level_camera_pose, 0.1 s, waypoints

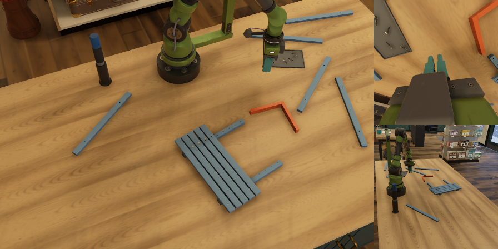R 290 1096 1029, -1 100 -9, -12 -9 -99, 11. Camera 1171, 0 82 57, 100 1 0
R572774507499600491488491401011

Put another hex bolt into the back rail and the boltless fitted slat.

R579774518500600494500494400011
